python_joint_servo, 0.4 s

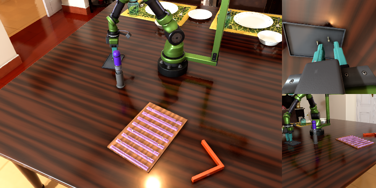R joints 54 29 -39 122 23 42 -64, 22 -358 30, 2 -5 -100, -89 -45 0, 26. Camera 1064 321 819, -66 -33 -68, -41 91 -4
arm.servo_j([0.941, 0.508, -0.677, 2.131, 0.400, 0.726, -1.116])
arm.gripper.move(0.026)

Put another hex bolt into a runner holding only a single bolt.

arm.servo_j([0.956, 0.527, -0.671, 2.126, 0.430, 0.731, -1.194])
arm.gripper.move(0.016)
